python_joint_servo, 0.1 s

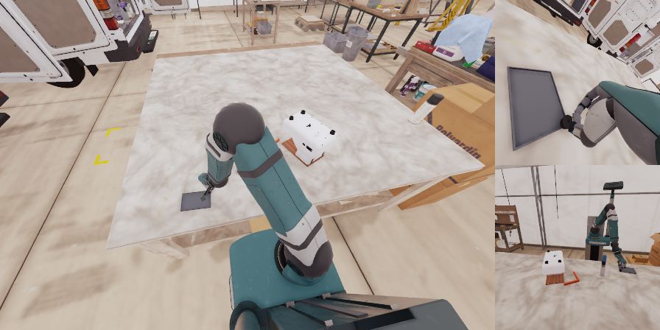R joints -35 37 126 -21 0, 448 291 38, 0 0 -100, 82 57 0, 0, tips 18 41 106, 19 53 108, 7 45 63. Torso joints 605. Base. Camera 12 160 788, 59 -10 -80, -17 -99 0
arm.servo_j([-0.611, 0.653, 2.202, -0.360, 0.005])
arm.gripper.move(0.000)
arm.move_thumb(0.018, 0.041, 0.106)
arm.move_index(0.019, 0.053, 0.108)
arm.move_middle(0.007, 0.045, 0.063)
torso.move(0.605)
base.move(0.000, 0.000, 0.000)

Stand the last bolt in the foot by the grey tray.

arm.servo_j([-0.581, 0.716, 2.109, -0.331, 0.037])
arm.move_thumb(0.018, 0.044, 0.104)
arm.move_index(0.019, 0.051, 0.106)
arm.move_middle(0.007, 0.044, 0.063)
